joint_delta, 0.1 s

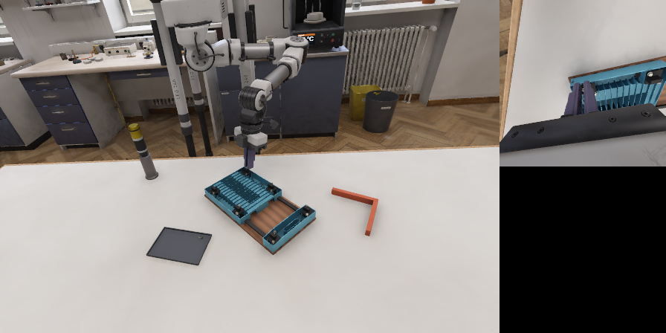R joints -106 87 103 135 99 74 -164, 526 175 53, 12 -12 -99, 72 70 0, 6. Torso joints 633. Base. Camera 1260 263 573, -81 -9 -58, -6 99 -8

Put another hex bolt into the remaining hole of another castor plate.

R503500501500501501498494 B500500500
